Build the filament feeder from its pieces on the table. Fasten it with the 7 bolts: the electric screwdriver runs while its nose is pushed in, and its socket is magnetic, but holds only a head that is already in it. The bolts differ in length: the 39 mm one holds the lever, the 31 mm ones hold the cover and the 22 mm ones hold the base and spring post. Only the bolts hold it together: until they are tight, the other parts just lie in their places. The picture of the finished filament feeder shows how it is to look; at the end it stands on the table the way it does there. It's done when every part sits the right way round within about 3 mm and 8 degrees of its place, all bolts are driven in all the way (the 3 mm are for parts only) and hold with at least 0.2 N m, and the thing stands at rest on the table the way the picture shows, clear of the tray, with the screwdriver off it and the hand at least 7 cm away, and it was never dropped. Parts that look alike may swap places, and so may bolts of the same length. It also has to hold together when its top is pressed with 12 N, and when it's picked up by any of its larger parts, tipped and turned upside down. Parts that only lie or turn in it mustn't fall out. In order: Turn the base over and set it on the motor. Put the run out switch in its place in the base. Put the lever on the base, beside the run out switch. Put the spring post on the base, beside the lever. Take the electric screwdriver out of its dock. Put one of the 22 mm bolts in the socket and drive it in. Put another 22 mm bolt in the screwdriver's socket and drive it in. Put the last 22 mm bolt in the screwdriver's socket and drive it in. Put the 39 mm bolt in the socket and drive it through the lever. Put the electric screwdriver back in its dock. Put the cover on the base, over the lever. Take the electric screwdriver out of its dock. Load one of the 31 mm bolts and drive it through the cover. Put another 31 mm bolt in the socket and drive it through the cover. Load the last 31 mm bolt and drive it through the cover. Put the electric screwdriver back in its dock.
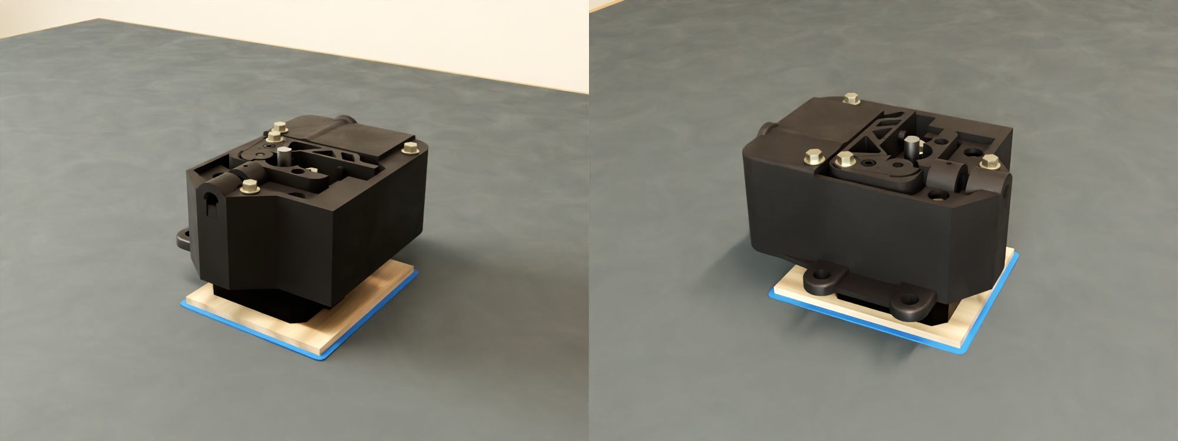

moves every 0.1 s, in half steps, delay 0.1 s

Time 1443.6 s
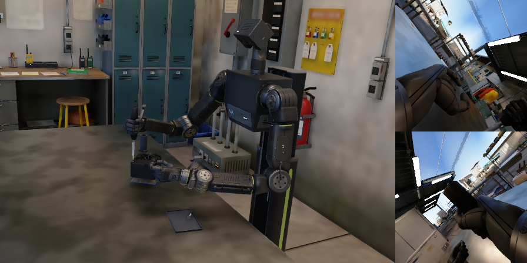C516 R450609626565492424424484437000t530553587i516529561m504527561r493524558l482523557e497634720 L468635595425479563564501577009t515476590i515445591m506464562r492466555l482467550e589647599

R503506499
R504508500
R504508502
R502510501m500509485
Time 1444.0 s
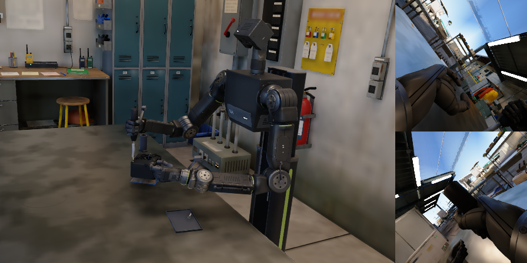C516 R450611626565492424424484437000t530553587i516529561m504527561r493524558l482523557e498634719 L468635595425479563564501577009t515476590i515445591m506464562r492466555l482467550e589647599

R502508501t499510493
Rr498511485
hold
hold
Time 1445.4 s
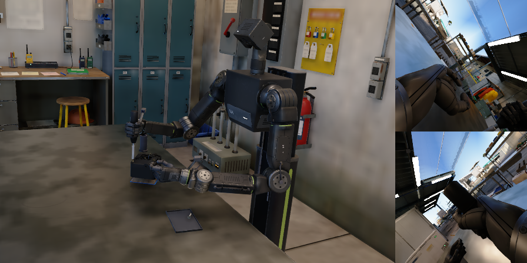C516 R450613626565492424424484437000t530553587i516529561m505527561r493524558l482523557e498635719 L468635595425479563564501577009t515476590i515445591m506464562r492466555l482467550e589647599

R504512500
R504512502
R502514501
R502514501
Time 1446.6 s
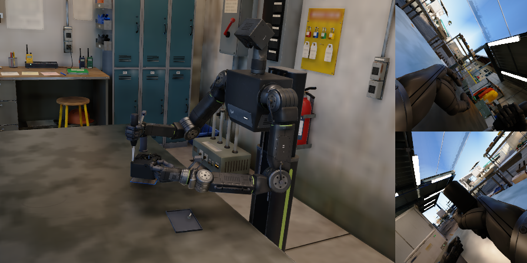C516 R451616626565493424424483437000t530553586i516529561m505528561r493524558l483523557e499635718 L469635595425479563564501577009t515476590i515445591m506464562r492466555l482467550e589647599

R501508503
R501508503
hold
R499508502
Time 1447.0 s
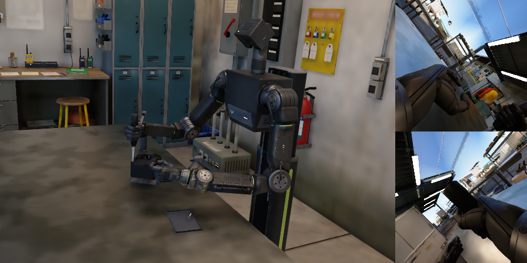C516 R451616626565493424424483437000t530553586i516529561m505528561r493524558l483523557e499635718 L468635595425479563564501577009t515476590i515445591m506464562r492466555l482467550e589647599

R499508502i502510483
Rt498509494
R501510503
hold
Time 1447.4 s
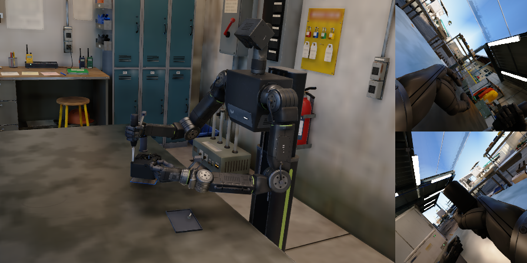C516 R451617626565493424424483437000t530553586i517529561m505528561r493524558l483523557e499635718 L469635595425479563564501577009t515476590i515445591m506464562r492466555l482467550e589647599

R501508503
hold
R499508502
hold
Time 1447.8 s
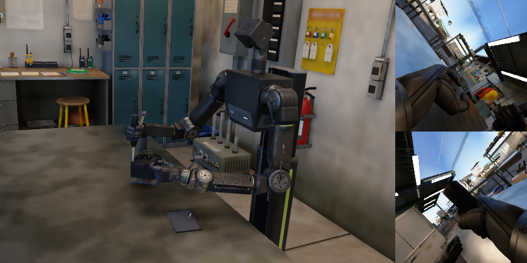C516 R451617626565493424424483437000t530553586i517529561m505528561r493524558l483523557e499635718 L468635595425479563564501577009t515476590i515445591m506464562r492466555l482467550e589647599

hold
R501508503i501510483
R501508503
hold
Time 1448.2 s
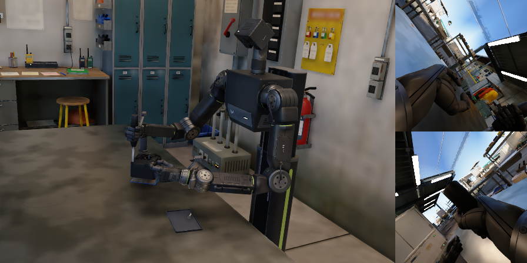C516 R451617626565493424424483437000t530553586i516529561m505528561r493524558l483523557e499635718 L468635595425479563564501577009t515476590i515445591m506464562r492466555l482467550e589647599

R499508502
R499508502
Rm500509484
R501510503
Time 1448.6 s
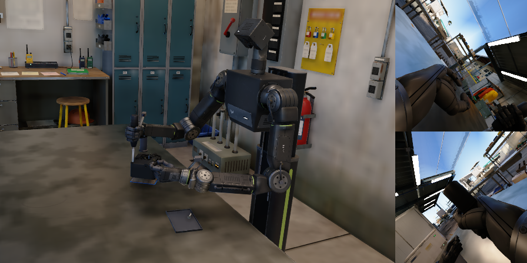C516 R451617626565493424424483437000t530554586i516529561m505528561r493524558l483523557e499635718 L468635595425479563564501577009t515476590i515445591m506464562r492466555l482467550e589647599

Rr498511485
hold
hold
hold
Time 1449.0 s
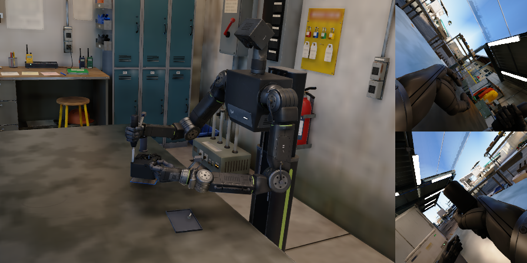C516 R451618626565493425425483436000t530554586i516529561m505527561r493524558l483523557e499635718 L468635595425479563564501577009t515476590i515445591m506464562r492466555l482467550e589647599

Rt499509494
R499510502m499509485
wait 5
Rl498511481
Rt498509495r499511485
hold
hold
Rm500509485
hold
hold
Rl499512481
Rt497510494
Ri502509483
hold
Re549534417
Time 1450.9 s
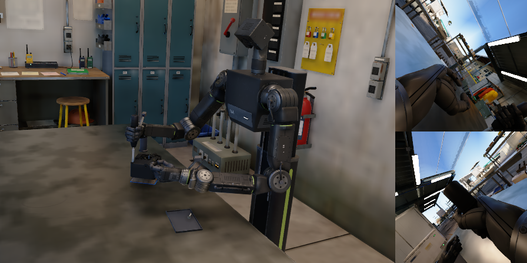C516 R451618626565494424424483437000t530553587i516529561m505527561r493524558l483523558e499635718 L469635595425479563564501577009t515476590i515445591m506464562r492466555l482467550e589647599

hold
Rr499511484
hold
R499502502
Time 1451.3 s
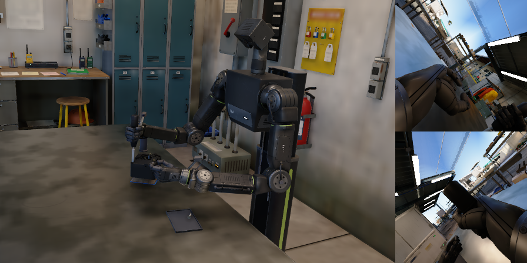C516 R451618626565494424424483437000t530553587i517529561m505527561r493524558l483523558e505639708 L469635594425479563564501577009t515476590i515445591m506464562r492466555l482467550e589647599

R498492504e494498508
R499476502
R501462503r498511484
R503452504
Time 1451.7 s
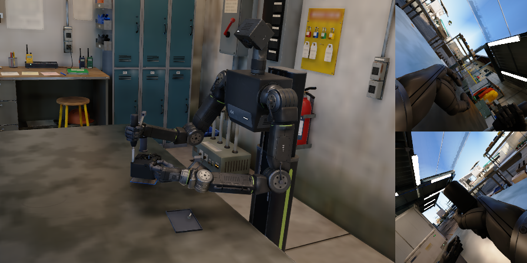C516 R450616626565493424424484437000t530553587i516529561m505527561r493524558l483523558e504639709 L468635595425479563564501577009t515476590i515445591m506464562r492466555l482467550e589648598

R505446503l498511481
R505460503t498510493
R504476502
hold
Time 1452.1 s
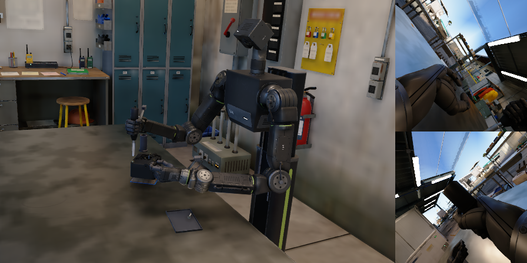C516 R451609627565492424424484437000t530553587i516529561m505527561r492524558l482523557e503638710 L468635595425479563564501577009t515476590i515445591m506464562r492466555l482467550e589647598

Rm500509486
hold
hold
Rt498509494r499511484l499511480
hold
hold
hold
hold
hold
hold
hold
Ri501509482
hold
Rm499509485
hold
hold
hold
hold
hold
Rm500509485
Rl500512480
hold
hold
hold
Rr499511484
Rl499511480
hold
Rl498511480
Rm500509485
hold
hold
Ri502509483
hold
hold
hold
hold
hold
hold
hold
hold
hold
Rl499512480
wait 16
Rm501509485
hold
hold
Rm500509485
Ri501509482
hold
hold
hold
hold
Rm499509485l499511481
hold
hold
hold
hold
hold
Rm500509485
Ri502509482
hold
hold
hold
hold
hold
hold
Rl498511481
hold
hold
hold
hold
hold
Rl499512480 L504500500496500498500t500496500i500504500
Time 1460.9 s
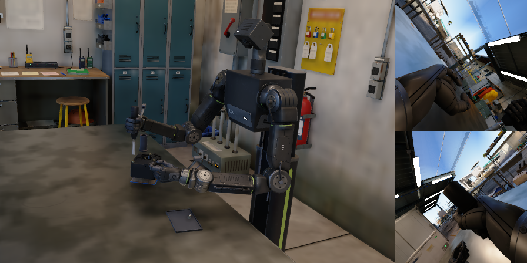C516 R451608627565492424424484437000t530554586i516529561m505527561r493524558l482523557e502638710 L468635595425479563564501577009t515476590i515445591m506464562r492466555l482467550e589647599

L510504494490504497500t500495500i500505500
L515508487481508493500
L523512480473512491500
L528514474466514488500
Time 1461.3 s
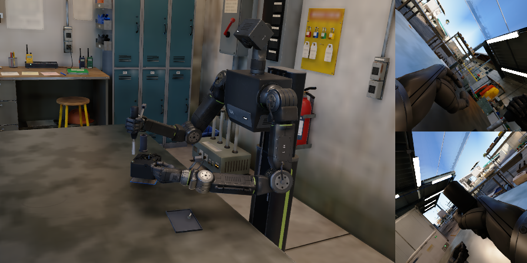C516 R450608627565492424424484437000t530554586i516529561m505527561r493524558l482523557e502638710 L470637594426485566566505575002t515472591i515450592m506464562r492466555l482467550e590647595

L532516471460516485500t500501499i500503499e527454395
L532516471459518484500t501495496i502508496m500500498r500500498l501500498
L532516471459518484500t502489494i503513493m500500497
L533518474459518484500t500500501i500498501m500500501r500500501l500500501
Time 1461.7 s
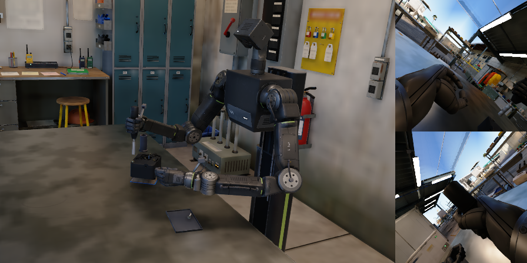C516 R451608626565492424424484437000t530554586i516529561m505527561r493524558l482523557e502638710 L475640589432506573573515566000t515469588i516455589m506464561r492466554l482467549e595640579

L530518475459518484500i499493504l500500501
L530518475459518484500m500500502
L531516473459518484500
L531516473457518483500e504428428
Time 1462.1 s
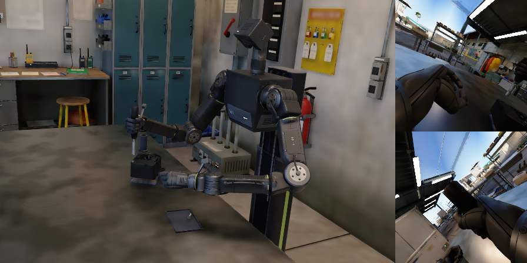C516 R451608626565492424424484437000t530554586i516529561m505527561r493524558l482523557e502638710 L480644585442530575581522554000t515470590i516451592m506464562r492466555l482467550e598630565

L531518473457518483500e501426434
L530518475459518484500
L530518475459518484500
L530518475459520484500e493432454
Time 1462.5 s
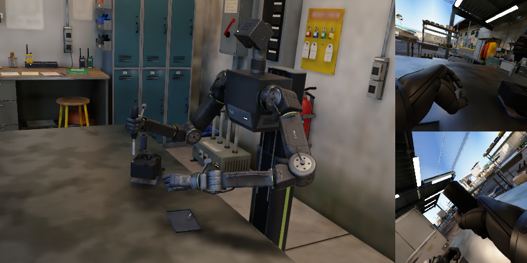C516 R451608626565492424424484437000t530554586i516529561m505527561r493524558l482523557e502638710 L485648580453553571588526540001t515470590i516450592m506464562r492466556l482467550e599618554

L530518475459520484500
L530518475459518484500
L530518475457518483500
L532518476457518483500
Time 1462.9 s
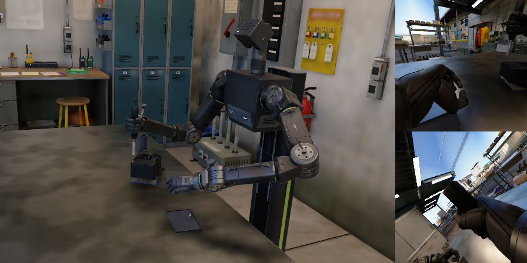C516 R451608626565492424424484437000t530554586i516529561m505527561r493524558l482523557e502638710 L490652576466572560594525524001t515470590i516450592m506464562r492466556l482467550e598608547

L531518477459518484500
Ri501510483 L530518479458518486500
L528518478458518486500
L528518478457518483500
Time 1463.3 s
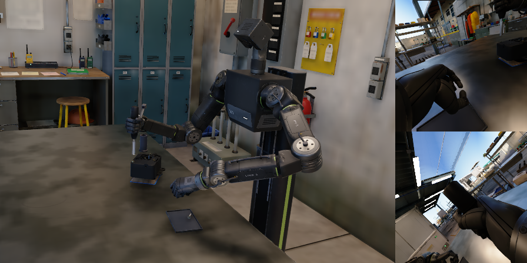C516 R451608626565492424424484437000t530554586i516529561m505527561r493524558l482523557e502638710 L495657571478587543598521508001t515470590i516450592m506464562r492466556l482467550e598601544

L530520479457518483500
L530520479459518484500
L529520481459516484500
Rm501509485 L528524483460516485500
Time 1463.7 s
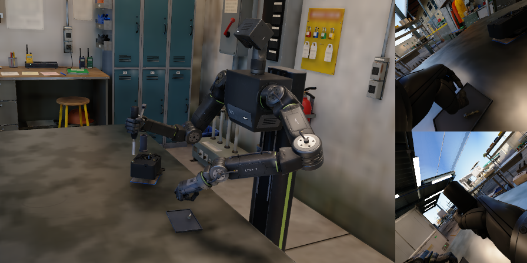C516 R451608626565492424424484437000t530554586i516529561m505527561r493524558l482523557e502638710 L501661567490597522599512493001t515470590i516450592m506464562r492466556l482467550e598598543

Ri502509483 L526534484462516486500
L520542485469512490500
Rm500509485 L513548491479508492500
L508542497
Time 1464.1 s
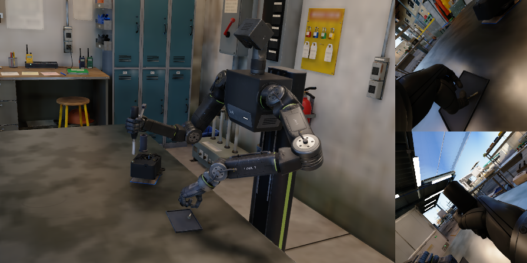C516 R451608626565492424424484437000t530554586i516529561m505527561r493524558l482523557e502638710 L505666564498600505599503484001t515470590i516450592m506464562r492466556l482467550e598599543

L504528500
hold
Rr498511485
hold
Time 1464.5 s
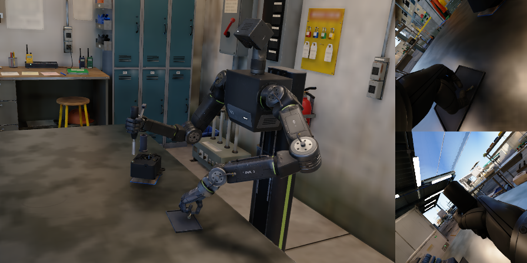C516 R451608626565492424424484437000t530554586i516529561m505527561r493524558l482523557e502638710 L505672563500600500599500483001t515470590i516450592m506464562r492466556l482467550e597601544

Rm499509485
hold
hold
hold
hold
hold
Rm500509485
Rr499511484
hold
hold
hold
Rt499509494
hold
hold
hold
hold
hold
hold
hold
Rt498509495
Rl499512480
hold
Rt497510494r499511484
hold
hold
hold
hold
hold
Ri501509482
hold
hold
hold
hold
hold
Rl499511481
hold
hold
hold
Rm501509485
hold
hold
Ri502509482
Rt498510493
Rm500509485
hold
Rl498511481
Rm499509485
hold
hold
hold
hold
Rt498509494l499512481
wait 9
Rm500509484
hold
hold
hold
hold
hold
Rm500509485
hold
hold
hold
Rl499511480
hold
hold
hold
hold
hold
hold
hold
hold
Ri501510483
hold
hold
L501502503
L501506503500498500500
L501508503
Ri502509483 L501510503
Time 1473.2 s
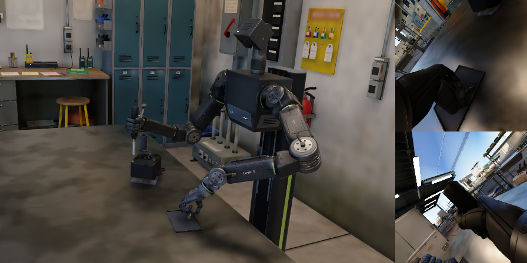C516 R451608626565492424424484437000t530554586i516529561m505527561r493524558l482523557e502638710 L505672563500600500599500483001t515470590i516450592m506464562r492466556l482467550e597602544

L502510501
L502512501
L502510501
Rr499511485 L502508501
